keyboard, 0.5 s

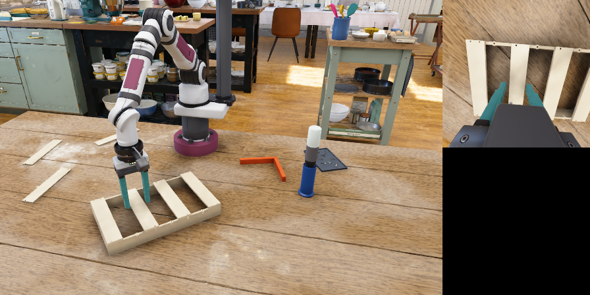R -227 556 739, 1 100 0, 87 -1 49, 43. Camera 1376, 0 47 88, 100 0 0

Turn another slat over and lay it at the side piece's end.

> a81 r19 w63 e12 z3
